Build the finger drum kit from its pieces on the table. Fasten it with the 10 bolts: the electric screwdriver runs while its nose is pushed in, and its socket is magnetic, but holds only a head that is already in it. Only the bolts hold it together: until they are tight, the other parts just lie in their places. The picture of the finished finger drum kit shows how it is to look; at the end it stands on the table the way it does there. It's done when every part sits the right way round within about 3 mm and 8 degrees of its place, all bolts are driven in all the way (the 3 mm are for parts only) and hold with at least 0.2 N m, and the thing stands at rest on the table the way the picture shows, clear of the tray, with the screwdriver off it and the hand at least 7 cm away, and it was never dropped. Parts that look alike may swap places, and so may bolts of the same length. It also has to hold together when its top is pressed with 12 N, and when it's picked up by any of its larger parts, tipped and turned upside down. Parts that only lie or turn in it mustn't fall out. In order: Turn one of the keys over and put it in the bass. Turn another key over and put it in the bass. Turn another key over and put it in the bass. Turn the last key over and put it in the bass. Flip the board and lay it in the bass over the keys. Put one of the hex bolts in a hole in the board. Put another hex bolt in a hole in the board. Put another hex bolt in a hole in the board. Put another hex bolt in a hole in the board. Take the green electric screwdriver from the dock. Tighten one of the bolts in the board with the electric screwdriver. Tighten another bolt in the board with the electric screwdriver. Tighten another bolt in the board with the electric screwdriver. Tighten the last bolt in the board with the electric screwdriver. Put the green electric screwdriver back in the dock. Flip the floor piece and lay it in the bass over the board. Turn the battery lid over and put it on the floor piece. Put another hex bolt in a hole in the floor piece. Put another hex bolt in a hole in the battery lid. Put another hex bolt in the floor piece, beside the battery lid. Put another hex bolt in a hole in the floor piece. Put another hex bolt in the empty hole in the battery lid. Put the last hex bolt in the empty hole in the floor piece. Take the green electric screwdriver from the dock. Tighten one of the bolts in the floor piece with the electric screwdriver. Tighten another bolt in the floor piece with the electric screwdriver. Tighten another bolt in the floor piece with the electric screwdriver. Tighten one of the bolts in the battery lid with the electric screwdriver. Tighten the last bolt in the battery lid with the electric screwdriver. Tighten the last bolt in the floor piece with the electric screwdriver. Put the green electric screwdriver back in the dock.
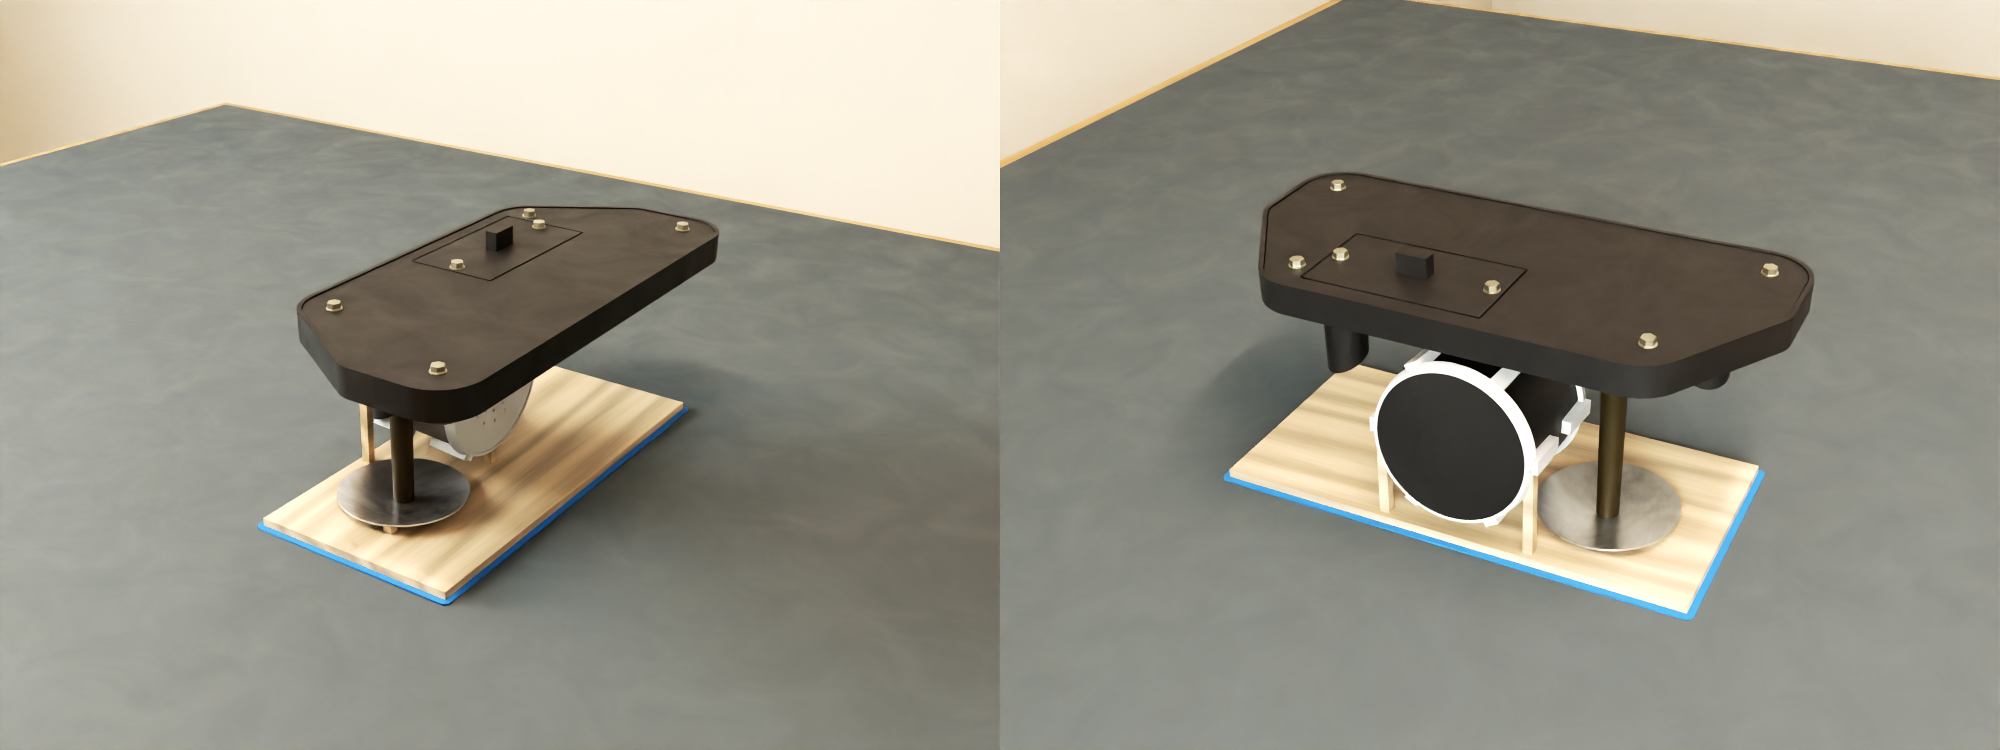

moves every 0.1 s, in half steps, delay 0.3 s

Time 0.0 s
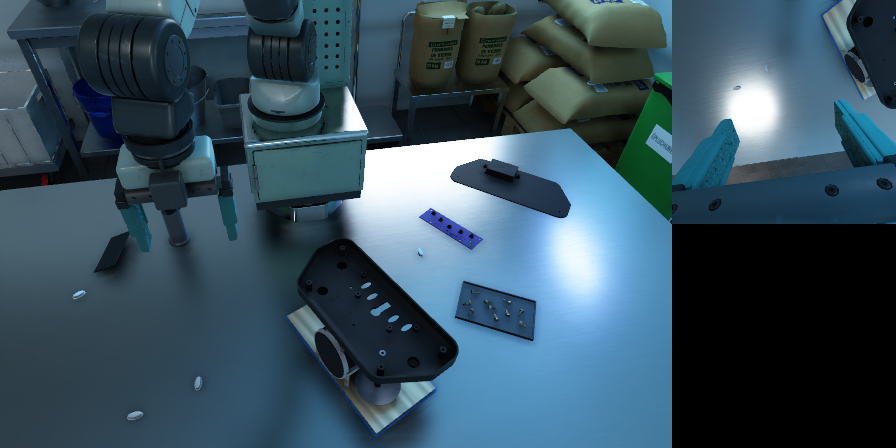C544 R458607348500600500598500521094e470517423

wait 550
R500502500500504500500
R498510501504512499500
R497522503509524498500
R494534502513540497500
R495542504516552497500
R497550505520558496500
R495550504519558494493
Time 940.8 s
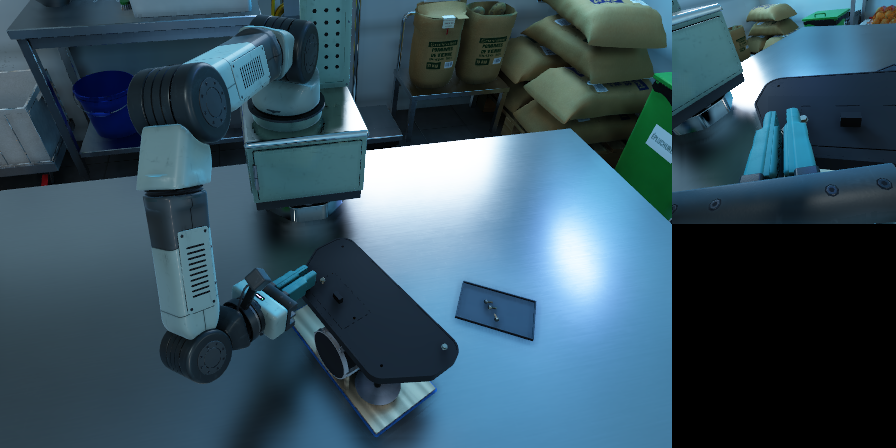C544 R493655374562522576578500437008e453578381

hold
hold
hold
hold
hold
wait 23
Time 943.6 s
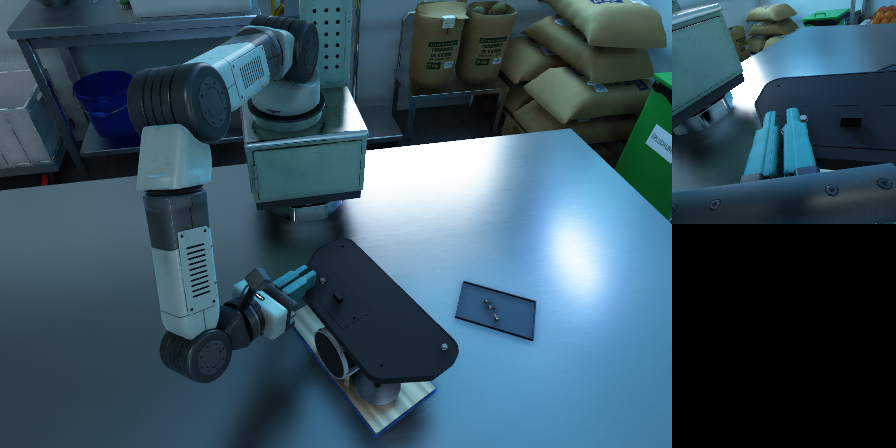C544 R493655374562522576578500437008e453578381

hold
hold
hold
hold
hold
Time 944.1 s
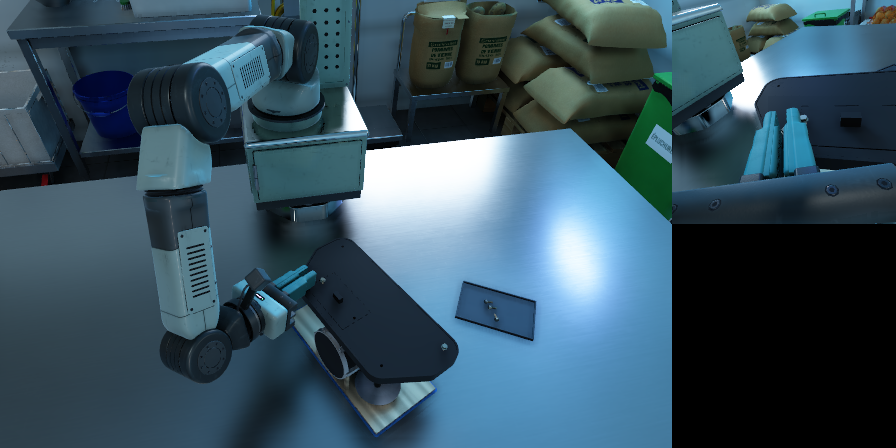C544 R493655374562522576578500437008e453578381

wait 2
R501500502500500500514
R503500500499500498505
hold
R500500500502500499500
R498494501
R497482500
R506470500496490501500
R520462504488470502500
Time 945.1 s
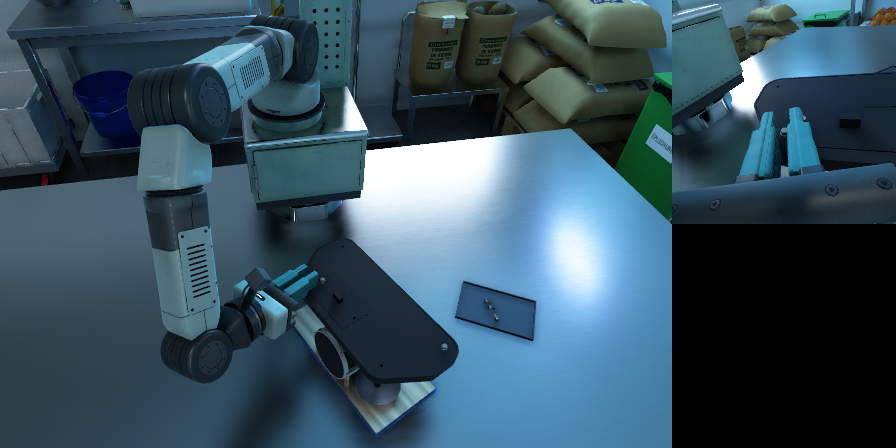C544 R493654374562521576578500437013e453579381

R531460508483454504500
R536460509481446506500
R536460509480442504500
R535460504479442503500
R535460501479442503500
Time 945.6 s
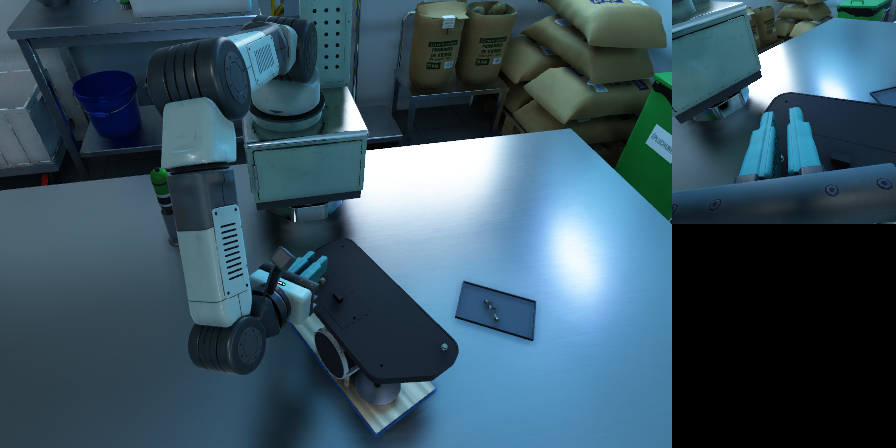C544 R497647375545528585588497453013e461571381

R537466500480442501500
R540470500479440500500
R538476499479442497500
R541478496479442494500
R543480495482442491500
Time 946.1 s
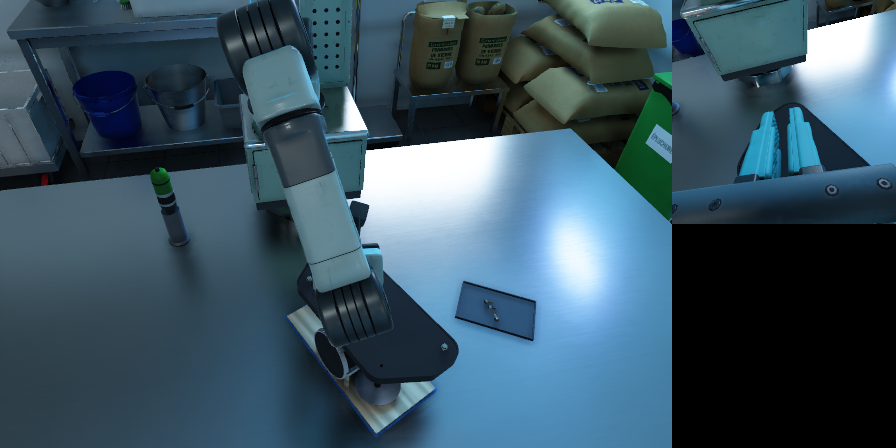C544 R508636376491548587599496512013e482560384

R543482495482442489500
R543488495484442487500
R545492494483442486500
R545494491486444483500e525474526
R548498491489444483500
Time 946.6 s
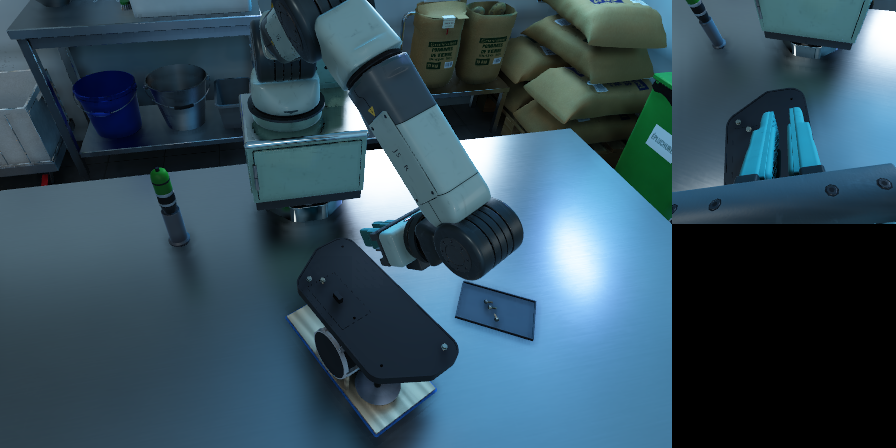C544 R519630375454565561577495563013e499551391

R553502492490442482500
R554508493492442481500
R552510493495442478500
R551514496497442479500
R553516497499444480500
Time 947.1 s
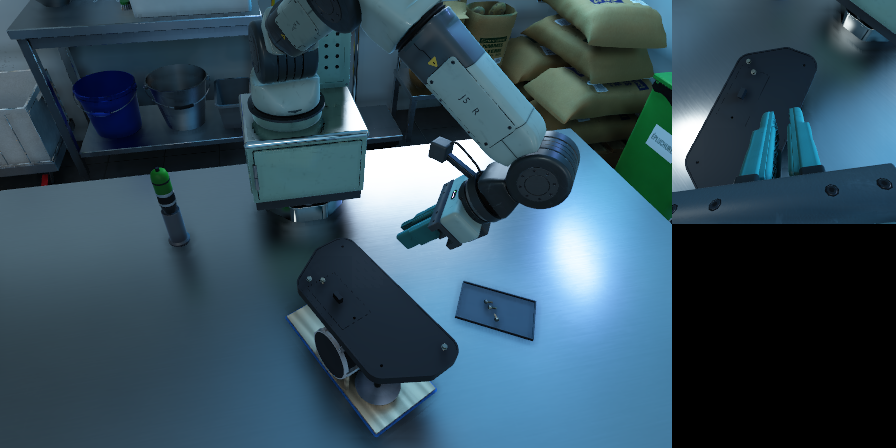C544 R532630373442578523532496595013e507544399

R554522496500442479500
R556530497505442478500e495500497
R556538497507442478500
R554546499509442479500
R557556502510442481500
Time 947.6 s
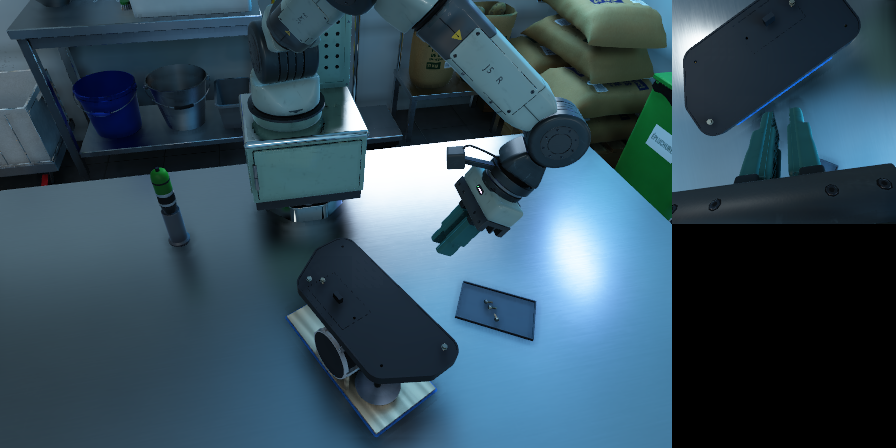C544 R547634372454589493477495597013e509540403

R555564500511442482500
R554572502513444484500
R552580506515444484500e503562461
R555588509517442486500
R553590507518444487500
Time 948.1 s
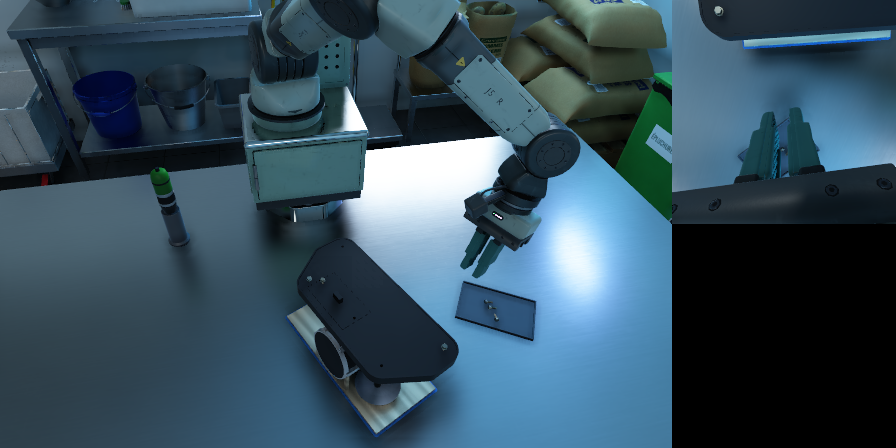C544 R562649372477596484429495570013e509546398

R552590508518446490500
R548592507518448490500
R542578503515456490500
R528556502509468492500
R517532501505482496500
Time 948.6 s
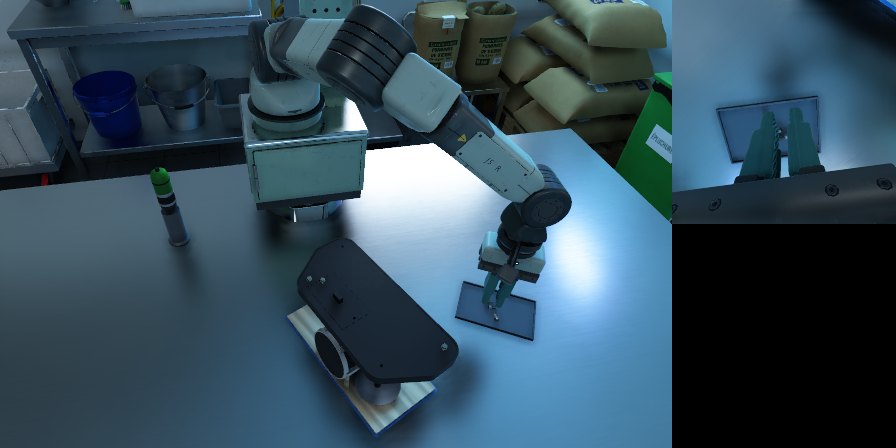C544 R575670374493599492404496529013e512566389

R506516500503492497500
hold
hold
R500498500
hold
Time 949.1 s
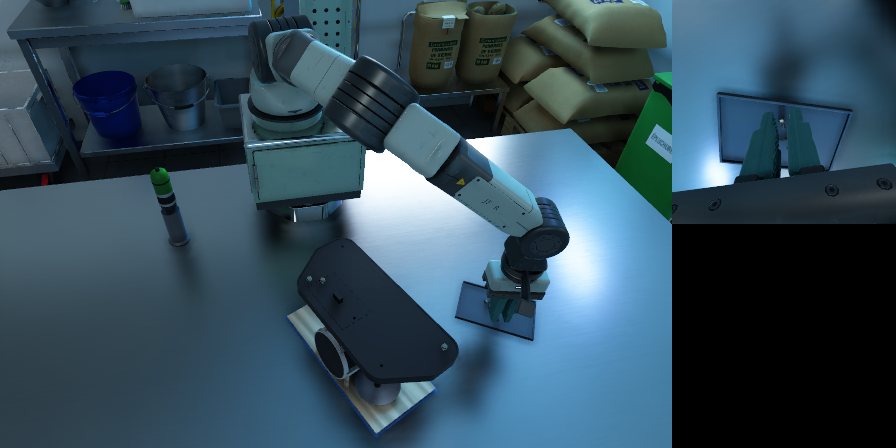C544 R582684374500600500400500503013e515580386

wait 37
R503506500
R506516498500498500500
R506522498
R504522499500498500500e504524499
R503518500
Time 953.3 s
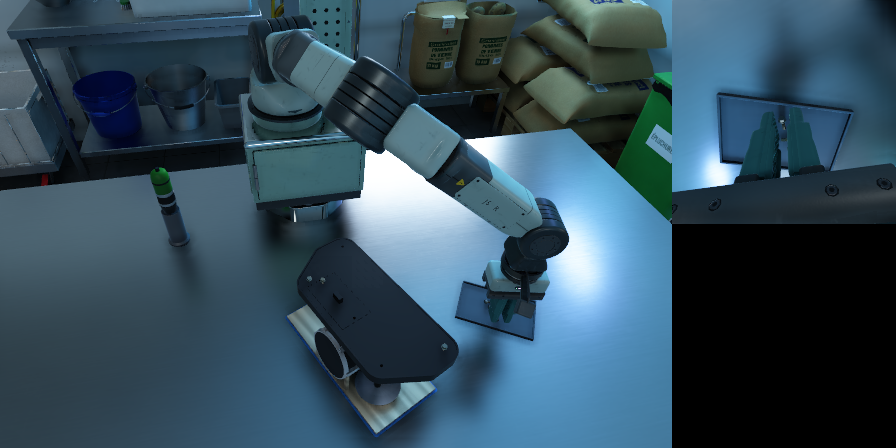C544 R582684374500600500400500503013e515580386

R502516499
R502512499
hold
hold
hold
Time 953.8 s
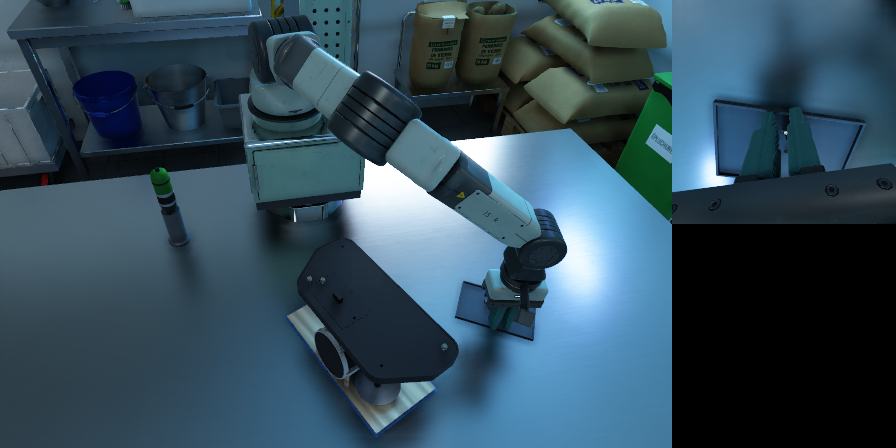C544 R583690374500600500400500501013e516585385

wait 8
R500500503500500500487
hold
hold
hold
hold
hold
hold
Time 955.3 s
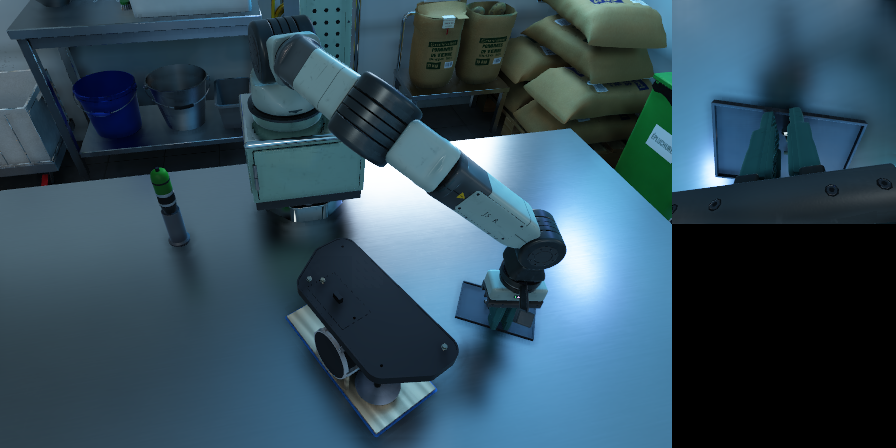C544 R583690374500600500400500502013e516585385

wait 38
R500490500
R498476501
R488454502494506502500
R471432503483514504500
R456416503475520505500
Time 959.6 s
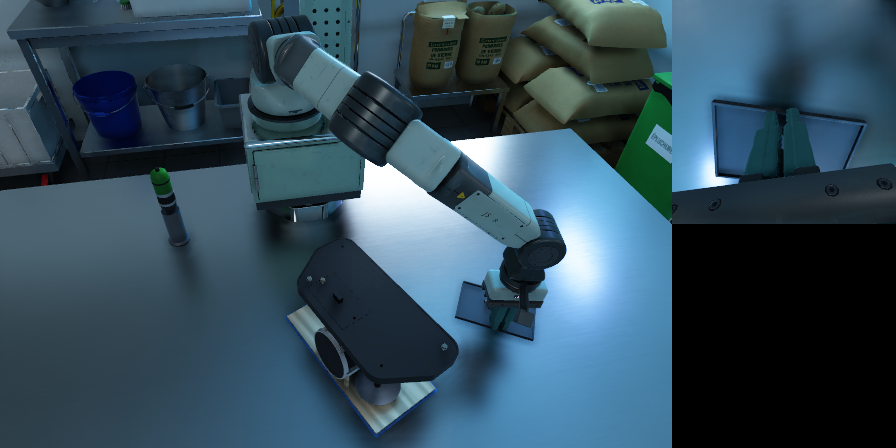C544 R583689374500600500400500501008e516585385

R446410504472524508500e483390533
R444412505471526509500
R443410507471528509500
R436416508468530512500
R428420508465532514500e501420560
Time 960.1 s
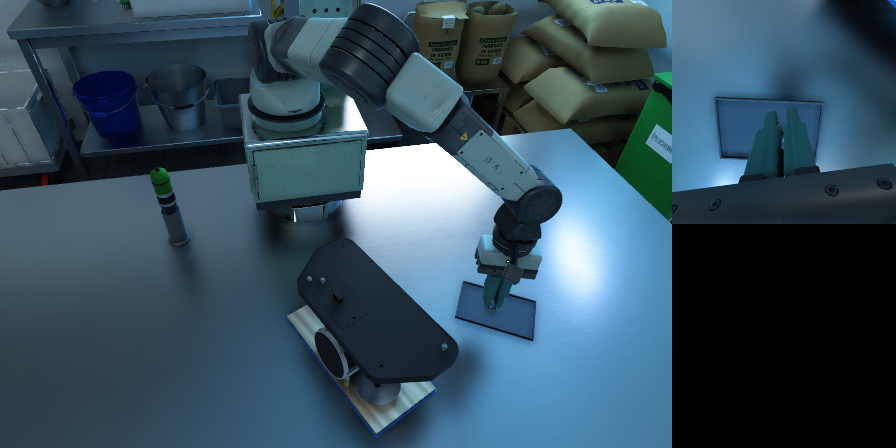C544 R574671375496599484401498515008e513563390

R420432508462536517500
R417448507461538522500
R414464510461540525500
R412480514462540530500
R411492518465540533500e545526506
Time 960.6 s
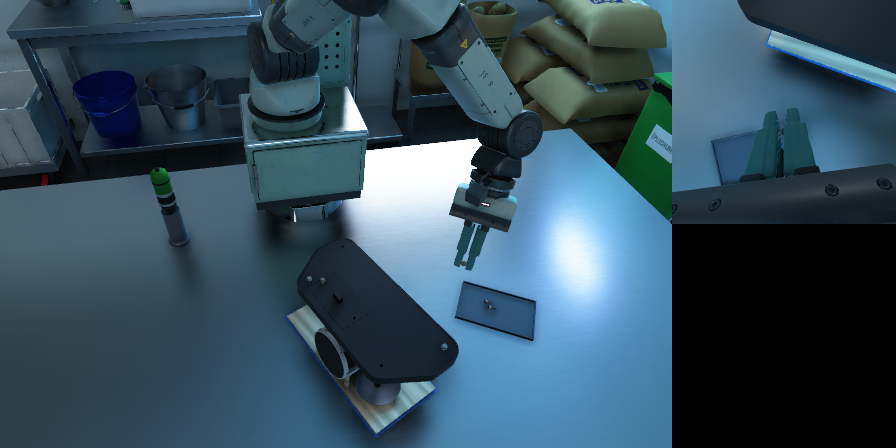C544 R558651377481590460408498540008e512539405

R412500520466540534500
R412504523469540537500
R411508525473540539500
R414510523474540538500
R422512522477536535500
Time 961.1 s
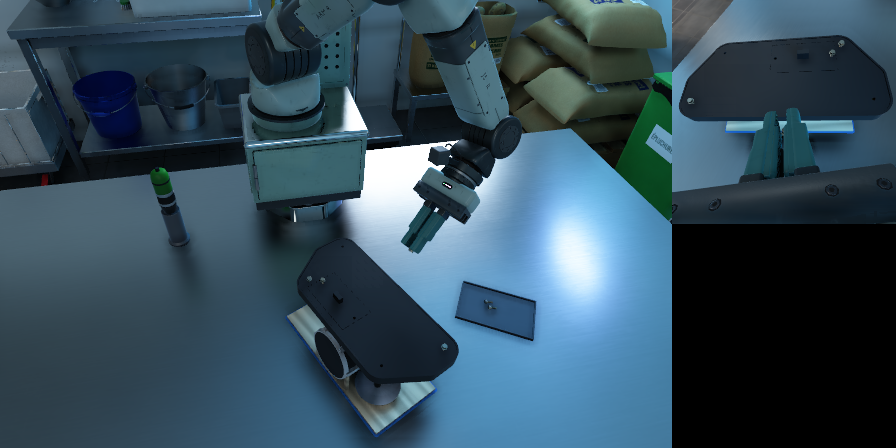C544 R533644381440560447432498574008e522541411

R442514518484526527500
R463518513490516519500
R485514507495508510500
R494508502
hold
